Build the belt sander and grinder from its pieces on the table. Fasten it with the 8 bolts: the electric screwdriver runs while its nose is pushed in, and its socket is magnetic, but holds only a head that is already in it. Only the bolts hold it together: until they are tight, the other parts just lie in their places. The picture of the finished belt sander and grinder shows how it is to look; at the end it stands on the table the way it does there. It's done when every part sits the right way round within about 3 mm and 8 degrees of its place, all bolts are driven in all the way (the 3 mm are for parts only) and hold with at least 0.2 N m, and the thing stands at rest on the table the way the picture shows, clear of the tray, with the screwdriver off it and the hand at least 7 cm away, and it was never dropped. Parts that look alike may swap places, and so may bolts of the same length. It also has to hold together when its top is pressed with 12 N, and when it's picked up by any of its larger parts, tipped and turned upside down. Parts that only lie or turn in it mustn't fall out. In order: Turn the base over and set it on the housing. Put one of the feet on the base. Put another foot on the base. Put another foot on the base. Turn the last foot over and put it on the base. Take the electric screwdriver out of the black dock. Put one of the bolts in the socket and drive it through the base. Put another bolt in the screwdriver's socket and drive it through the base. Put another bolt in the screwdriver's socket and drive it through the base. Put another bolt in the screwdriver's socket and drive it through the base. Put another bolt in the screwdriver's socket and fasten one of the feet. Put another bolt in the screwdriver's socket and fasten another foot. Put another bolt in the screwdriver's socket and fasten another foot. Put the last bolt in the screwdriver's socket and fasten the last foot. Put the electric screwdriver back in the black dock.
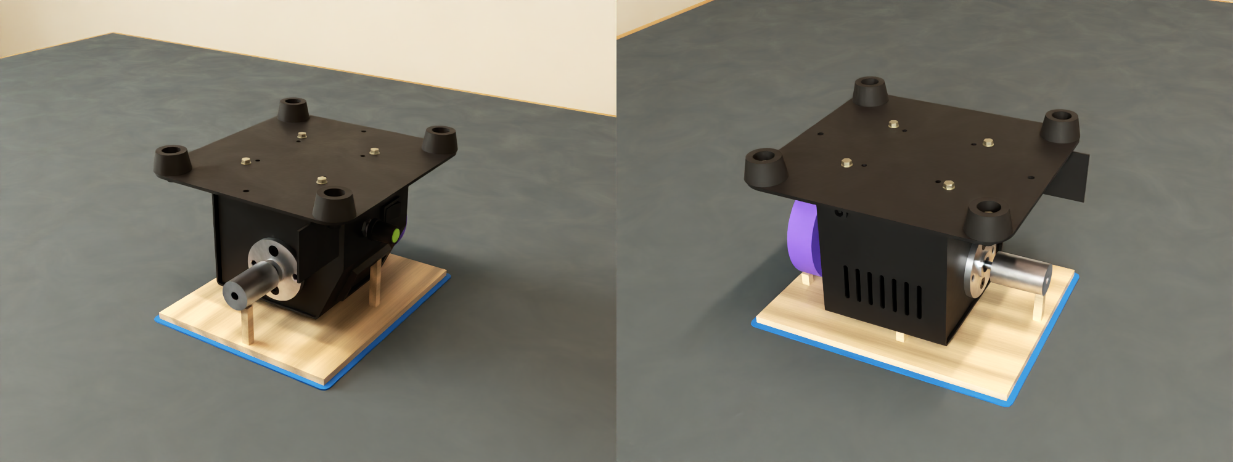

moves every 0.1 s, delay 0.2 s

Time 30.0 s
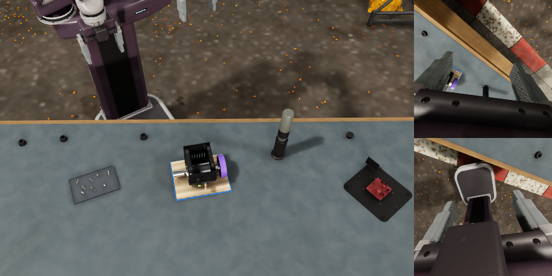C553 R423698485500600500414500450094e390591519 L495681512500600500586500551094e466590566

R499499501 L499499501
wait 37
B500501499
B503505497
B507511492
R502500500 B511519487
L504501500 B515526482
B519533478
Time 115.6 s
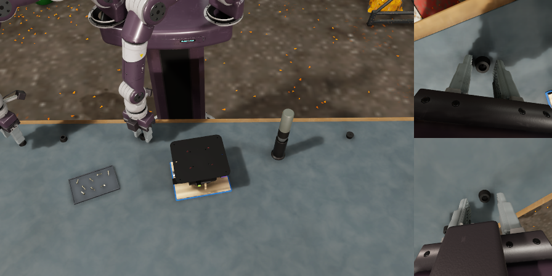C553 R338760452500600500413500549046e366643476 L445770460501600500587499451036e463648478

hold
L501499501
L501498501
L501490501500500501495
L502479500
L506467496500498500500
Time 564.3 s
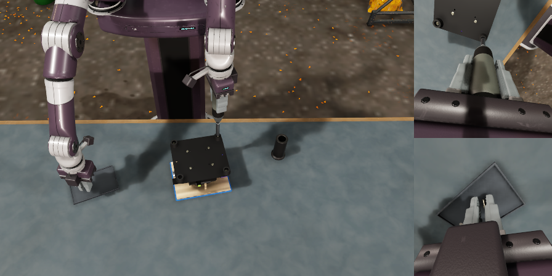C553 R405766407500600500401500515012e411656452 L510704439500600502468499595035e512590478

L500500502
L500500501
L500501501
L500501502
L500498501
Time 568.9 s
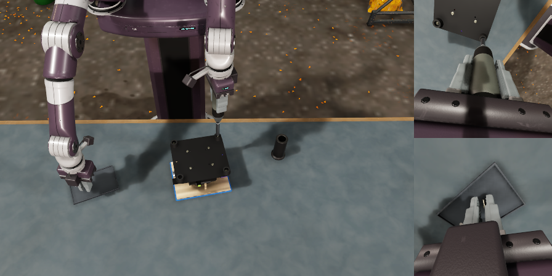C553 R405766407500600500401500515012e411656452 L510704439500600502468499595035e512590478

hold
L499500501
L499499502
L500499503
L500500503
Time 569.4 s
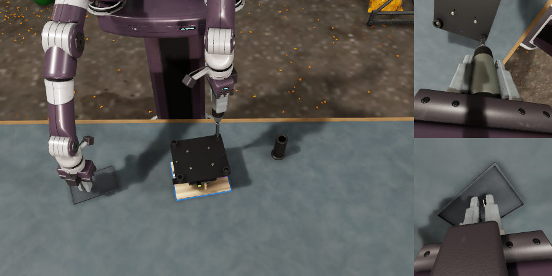C553 R405766407500600500401500515012e411656452 L510704439500600502468499595035e512590478

L500501502
L501501501
L501501501
L500502501
L500498501
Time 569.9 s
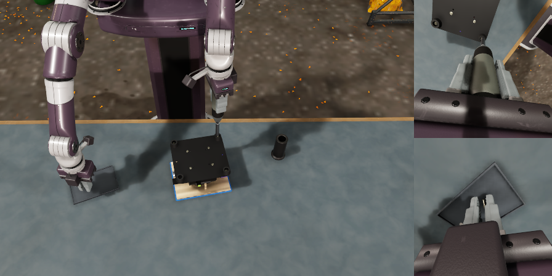C553 R405766407500600500401500515012e411656452 L510705439500600502468499595035e512590478

hold
hold
hold
hold
hold
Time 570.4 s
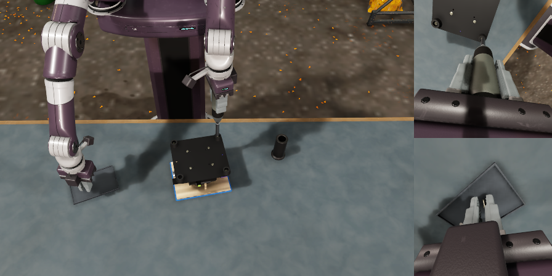C553 R405766407500600500401500515012e411656452 L510705439500600502468499595035e512590478

hold
hold
hold
hold
hold
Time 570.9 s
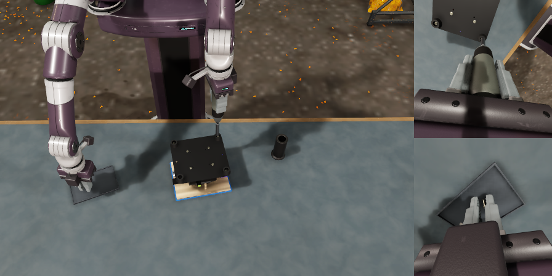C553 R405766407500600500401500515012e411656452 L510705439500600502468499595035e512590478

hold
hold
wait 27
L501497501
L501497500
L501497499
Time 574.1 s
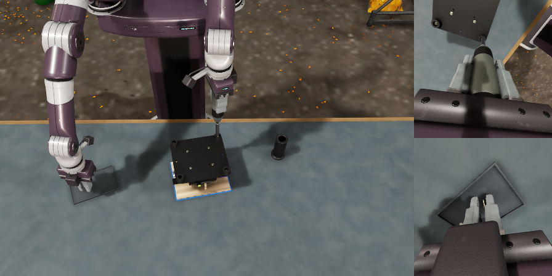C553 R405766407500600500401500515012e411656452 L510705439500600502468499595035e512590478

L501495500
L501495501
hold
L500499501
L500500501
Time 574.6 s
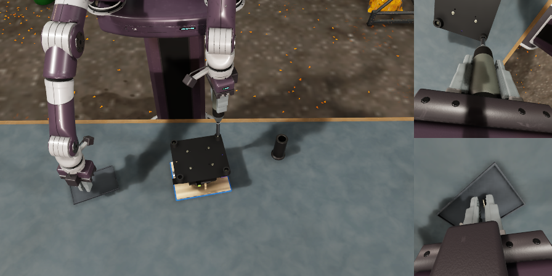C553 R405766407500600500401500515012e411656452 L510704439500600502468499595035e512590478

hold
L500499503
hold
L499500502
hold
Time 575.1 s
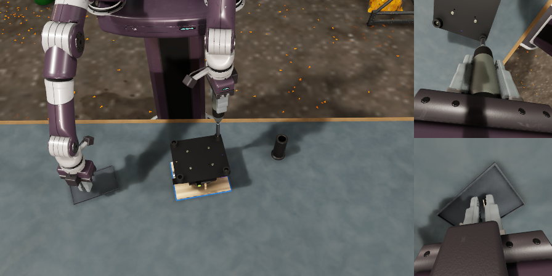C553 R405766407500600500401500515012e411656452 L510705439500600502468499595035e512590478

L500501501
L501501501
L501502502
L500498501
hold
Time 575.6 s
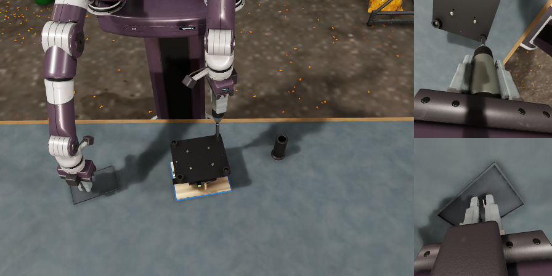C553 R405766407500600500401500515012e411656452 L510705439500600501468499595035e512590478

hold
hold
hold
hold
hold
hold
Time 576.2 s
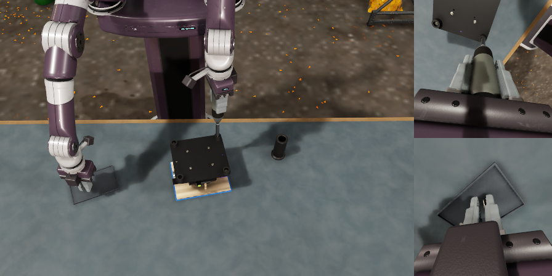C553 R405766407500600500401500515012e411656452 L510705439500600501468499595035e512590478

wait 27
L501498502
L501497502
hold
L501497500
L501497500
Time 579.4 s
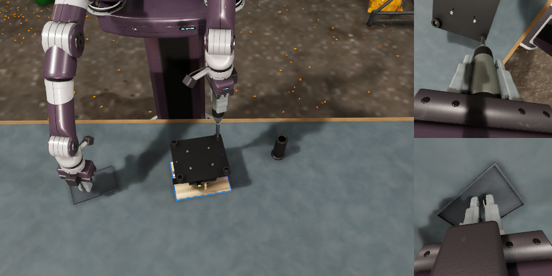C553 R405766407500600500401500515012e411656452 L510705439500600502468499595035e512590478

L500495501
L500495501
hold
L500499501
L500500501
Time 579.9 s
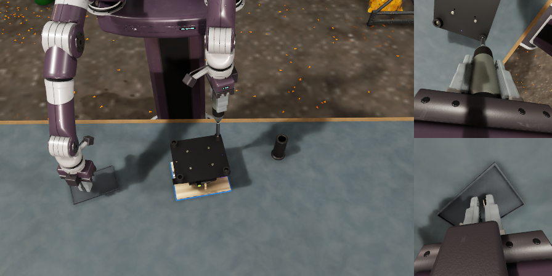C553 R405766407500600500401500515012e411656452 L510704439500600502468499595035e512590479

hold
L500499503
hold
L500499502
L500500501
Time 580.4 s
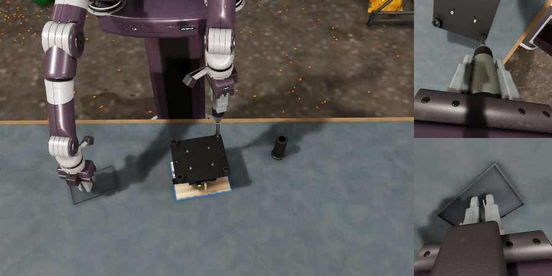C553 R405766407500600500401500515012e411656452 L510705439500600502468499595035e512590478

L500501501
L500501501
L500502501
L500498501
hold
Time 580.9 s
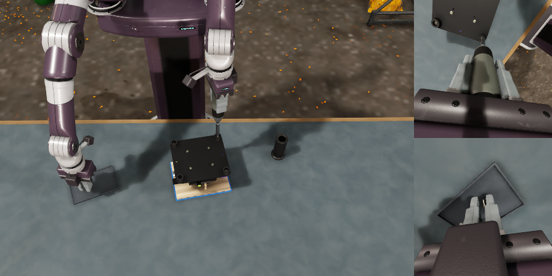C553 R405766407500600500401500515012e411656452 L510705439501600502468499595035e512590478

hold
hold
hold
hold
hold
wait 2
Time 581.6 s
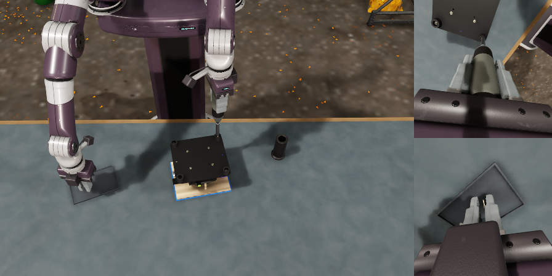C553 R405766407500600500401500515012e411656452 L510705439500600502468499595035e512590478

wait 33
L500497501
L501497500
L501496499
L501495499
L500494500
L500496502
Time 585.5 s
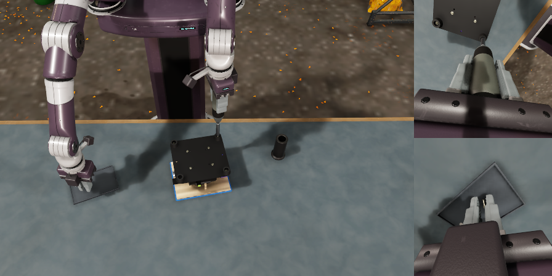C553 R405766407500600500401500515012e411656452 L510705439500600502468499595035e512590478

L500499502
hold
L500500501
L500499502
L500499503
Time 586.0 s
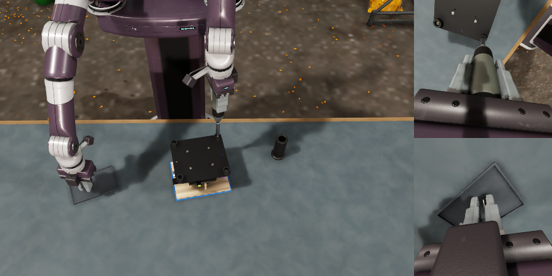C553 R405766407500600500401500515012e411656452 L510704439500600502468499595035e512590478

L500499503
L500500502
L500500501
L500501501
L500501501
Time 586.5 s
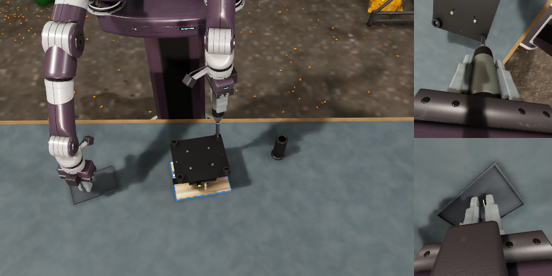C553 R405766407500600500401500515012e411656452 L510705439500600502468499595035e512590478

L500498501
hold
hold
hold
hold
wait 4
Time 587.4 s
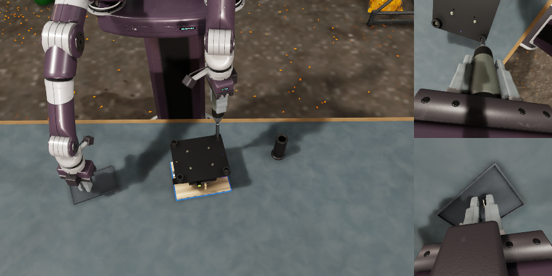C553 R405766407500600500401500515012e411656452 L510705439500600502468499595035e512590478

hold
hold
hold
hold
hold
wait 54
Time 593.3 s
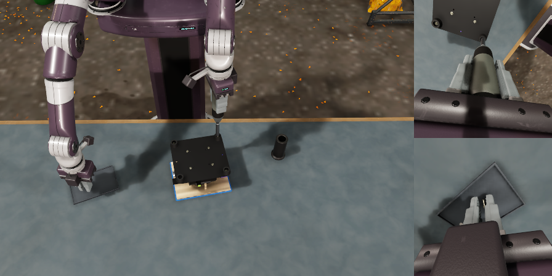C553 R405766407500600500401500515012e411656452 L510705439500600502468499595035e512590478

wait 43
L501497501
L501496501
hold
L501497500
hold
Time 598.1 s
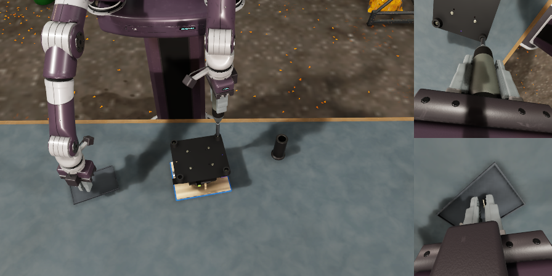C553 R405766407500600500401500515012e411656452 L510705439500600502468499595035e512590478

hold
L500500501
hold
L500500501
hold
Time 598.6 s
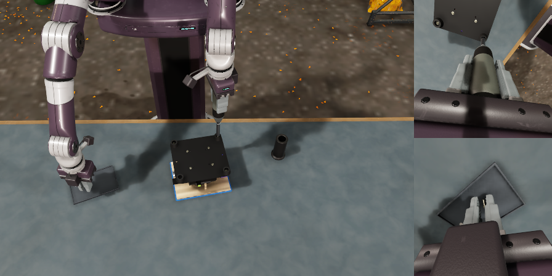C553 R405766407500600500401500515012e411656452 L510705439500600502468499595035e512590478

L500500501
hold
L500501501
L500498501
hold
hold
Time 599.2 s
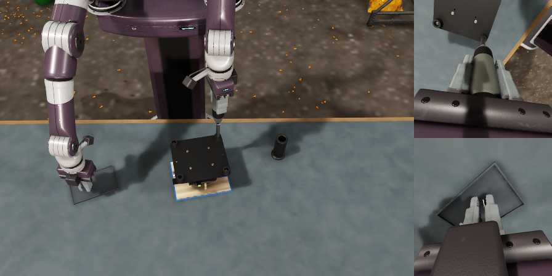C553 R405766407500600500401500515012e411656452 L510705438501600502468499595035e512591477

hold
hold
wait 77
L501497501
L501496501
hold
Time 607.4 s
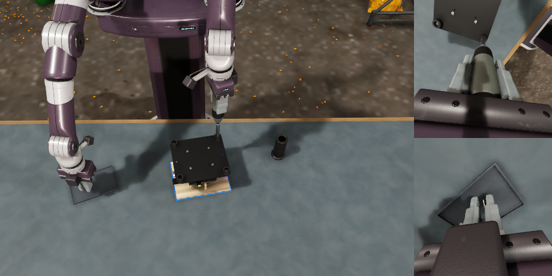C553 R405766407500600500401500515012e411656452 L510705438500600502468499595035e512590478

L500498502
L500499502
hold
L500500502
hold
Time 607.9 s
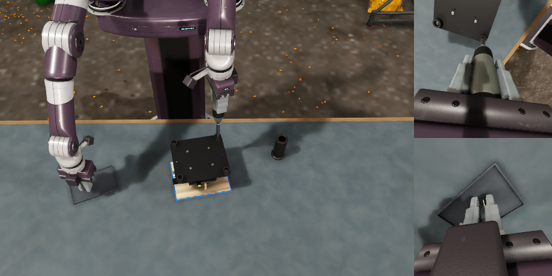C553 R405766407500600500401500515012e411656452 L510705439500600502468499595035e512590478

L500500501
hold
L501501501
hold
L500498501
hold
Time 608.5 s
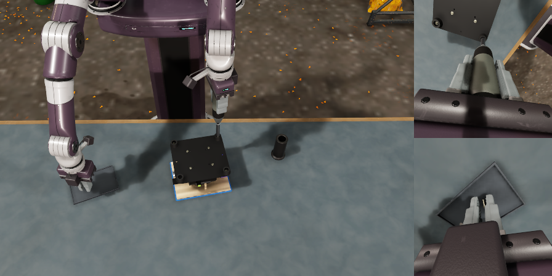C553 R405766407500600500401500515012e411656452 L510705439500600502468498595035e512591477

hold
hold
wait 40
L501497501
L501496501
L500496501
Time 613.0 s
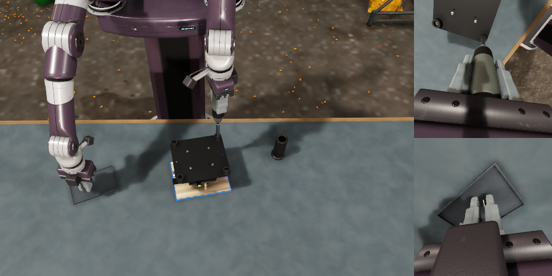C553 R405766407500600500401500515012e411656452 L510705439500600502468499595035e512590478

hold
hold
hold
L500499501
L500500501
L500500501
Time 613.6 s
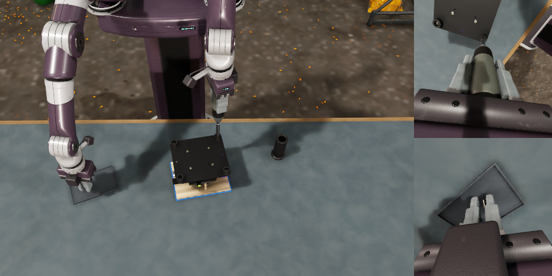C553 R405766407500600500401500515012e411656452 L510705439500600502468499595035e512590478

L501500501
hold
L500499502
L500499502
hold
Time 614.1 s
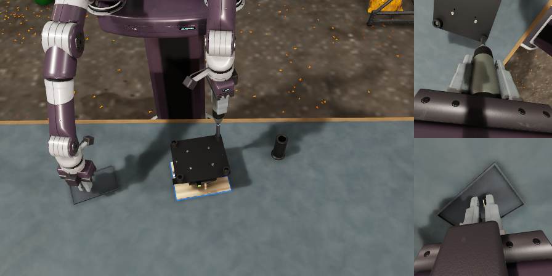C553 R405766407500600500401500515012e411656452 L510705438500600502468499595035e512591477

hold
hold
hold
hold
hold
hold
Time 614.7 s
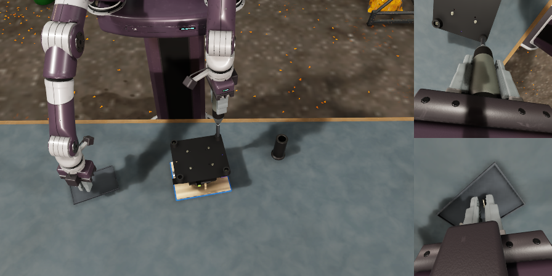C553 R405766407500600500401500515012e411656452 L510706439500600501468499595035e512591477

hold
hold
hold
hold
hold
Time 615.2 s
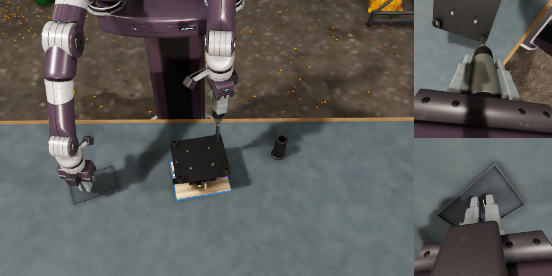C553 R405766407500600500401500515012e411656452 L510706439500600501468499595035e512591477

hold
hold
hold
hold
hold
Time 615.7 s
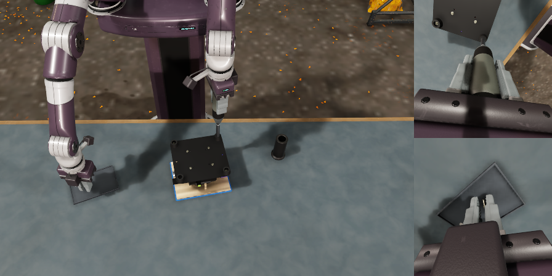C553 R405766407500600500401500515012e411656452 L510706439500600501468499595035e512591477

hold
hold
hold
hold
hold
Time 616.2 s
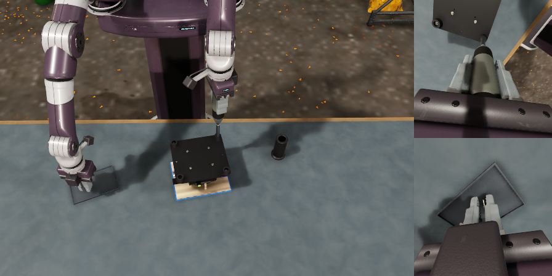C553 R405766407500600500401500515012e411656452 L510706439500600501468499595035e512591477

hold
hold
hold
hold
hold
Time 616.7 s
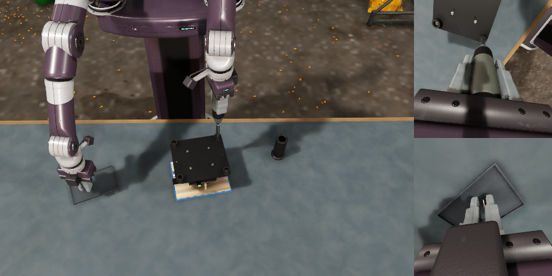C553 R405766407500600500401500515012e411656452 L510706439500600501468499595035e512591477

hold
hold
hold
hold
hold
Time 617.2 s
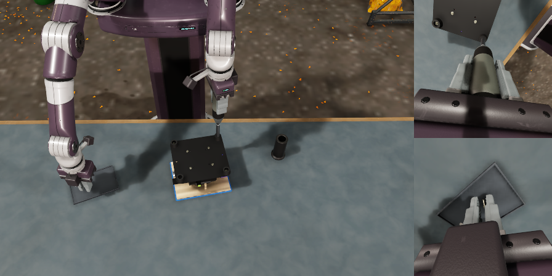C553 R405766407500600500401500515012e411656452 L510706439500600501468499595035e512591477

hold
hold
hold
hold
hold
